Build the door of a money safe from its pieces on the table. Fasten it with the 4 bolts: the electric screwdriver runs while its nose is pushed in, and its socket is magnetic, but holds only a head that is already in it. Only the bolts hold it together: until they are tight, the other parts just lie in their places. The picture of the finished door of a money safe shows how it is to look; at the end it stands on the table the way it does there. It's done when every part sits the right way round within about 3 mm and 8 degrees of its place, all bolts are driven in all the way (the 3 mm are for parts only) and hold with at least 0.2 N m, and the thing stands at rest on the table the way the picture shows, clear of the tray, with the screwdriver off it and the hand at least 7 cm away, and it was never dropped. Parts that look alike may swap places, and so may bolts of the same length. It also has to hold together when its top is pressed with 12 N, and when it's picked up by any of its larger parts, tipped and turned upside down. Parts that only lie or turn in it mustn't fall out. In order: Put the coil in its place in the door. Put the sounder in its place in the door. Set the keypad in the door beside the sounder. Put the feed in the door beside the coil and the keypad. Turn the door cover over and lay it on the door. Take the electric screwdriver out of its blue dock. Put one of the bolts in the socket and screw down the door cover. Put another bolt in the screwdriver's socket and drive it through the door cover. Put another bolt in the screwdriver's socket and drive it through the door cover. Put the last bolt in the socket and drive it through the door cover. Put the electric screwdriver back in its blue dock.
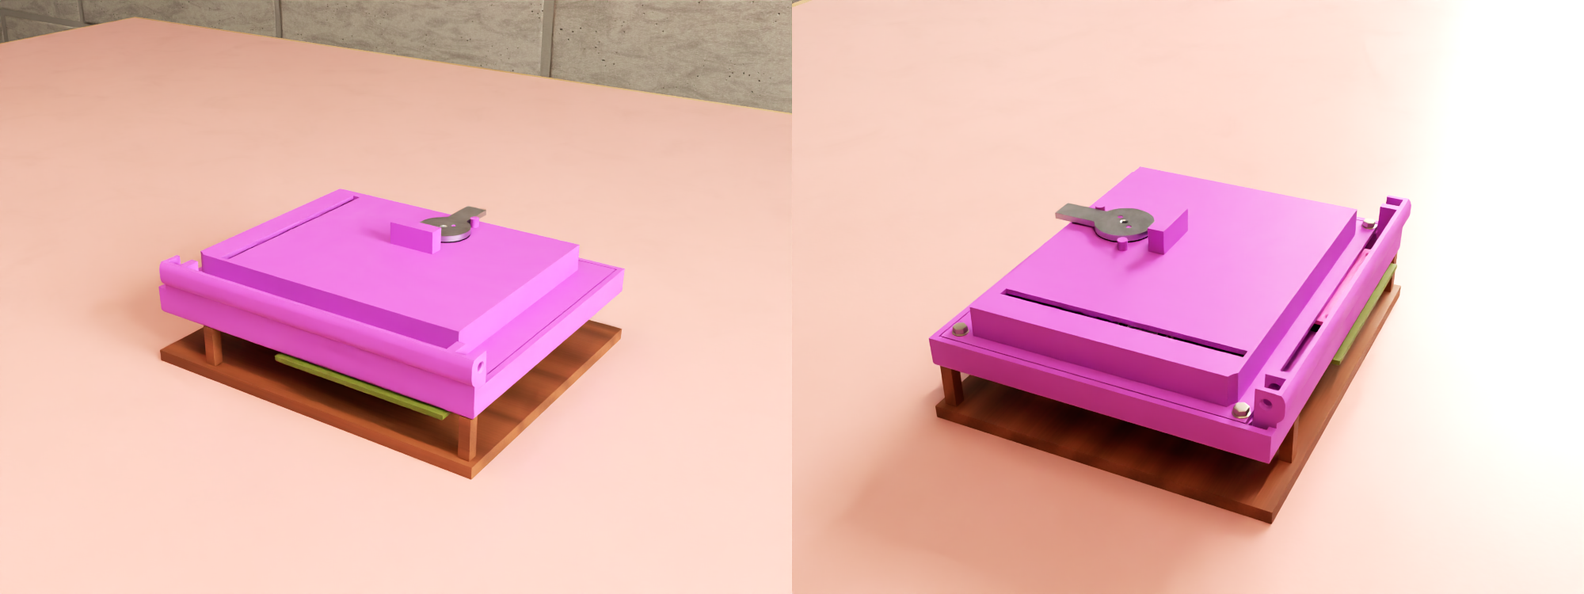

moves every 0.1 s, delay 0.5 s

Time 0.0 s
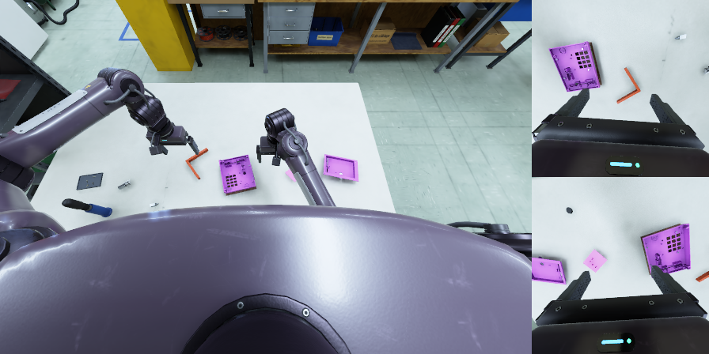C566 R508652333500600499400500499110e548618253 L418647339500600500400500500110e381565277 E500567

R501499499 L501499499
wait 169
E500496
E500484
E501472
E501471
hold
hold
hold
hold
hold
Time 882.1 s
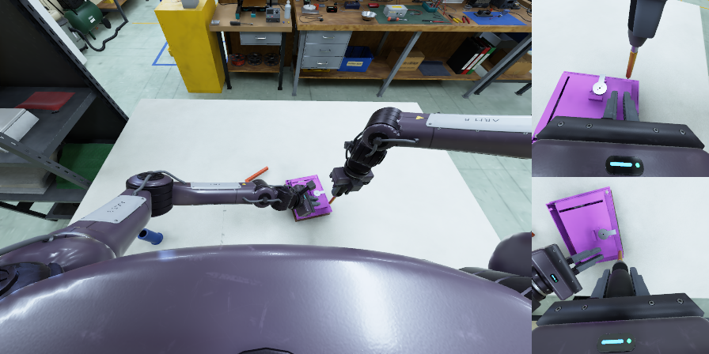C560 R564644317501600493599500510034e614538282 L551668318574564519526500403009e429595293 E500560

R499502498e501507500
R499502499 L499500499
R500502498
R499500499 L499500499
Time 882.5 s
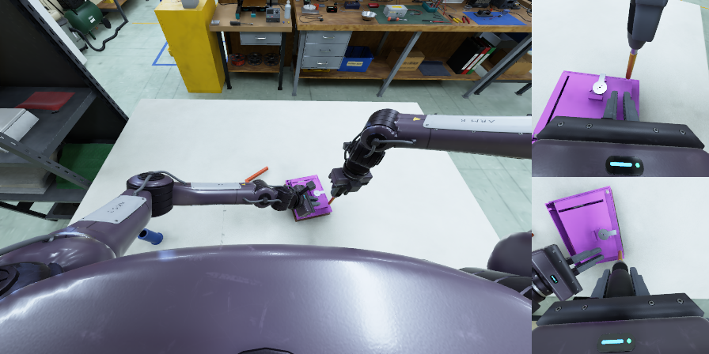C560 R564645317501600494599500510034e614539282 L551668318574564519526500403009e429595293 E500560

hold
R498499499 L499501499
hold
R498499500 L499501499
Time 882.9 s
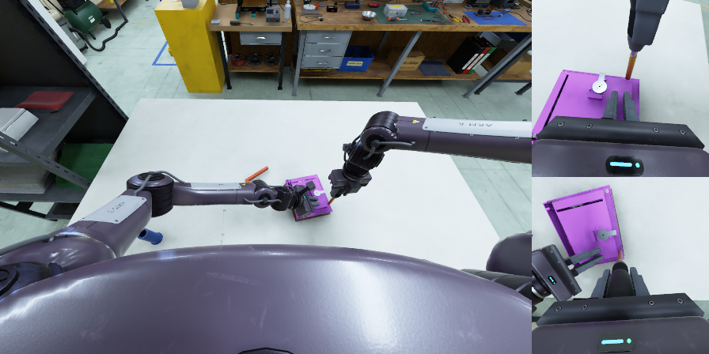C560 R564646317501600494599500510034e614541282 L551669318574564519526500403009e430596293 E500560

R499499500
R500499500
hold
R500498499
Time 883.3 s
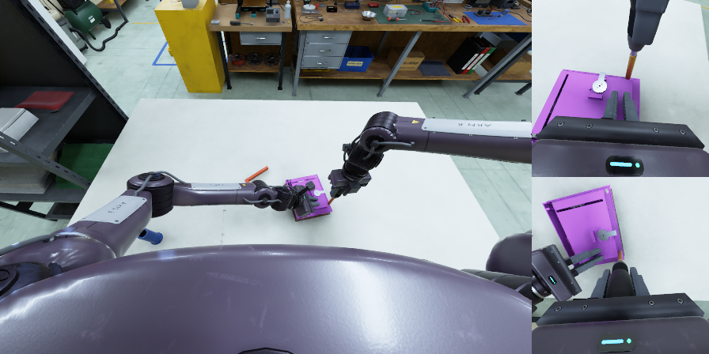C560 R564647317501600494599500510034e614541282 L551670318574564519526500403009e430596293 E500560

R500498498 L499500499
R499499498
hold
R498499498
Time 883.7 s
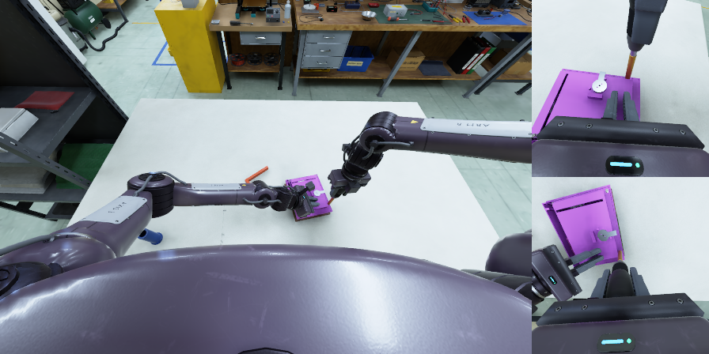C560 R564647317500600493599500510034e614541282 L551670318574564519526500403009e430596293 E500560

L499500499
R499499499
R500499500 L499500499501500500500
hold
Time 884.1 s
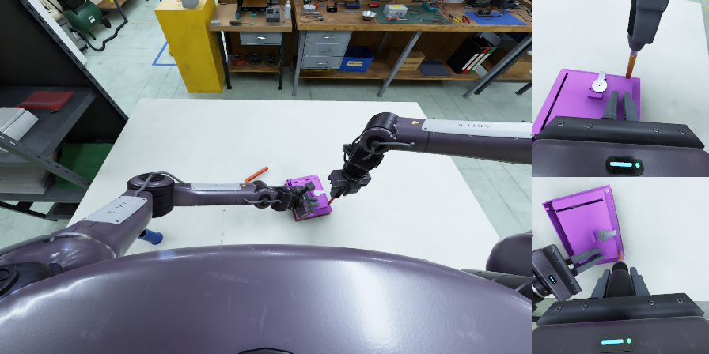C560 R564647317500600494599500510034e614541282 L551670318574564519526500403009e430596293 E500560

R499499499
hold
R499499499
hold
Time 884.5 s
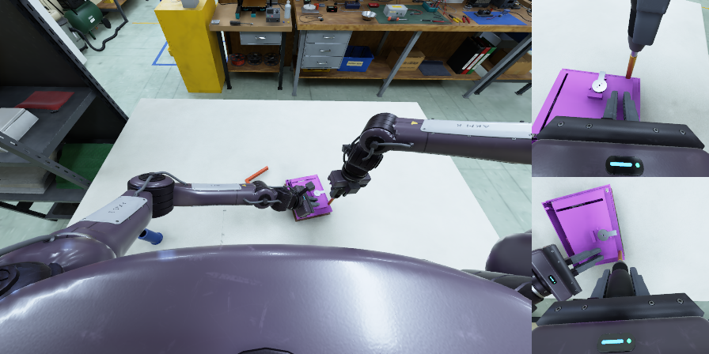C560 R564647317501600494599500510034e614541282 L551670318574564520526500403009e430596293 E500560

hold
hold
hold
hold
L499501499
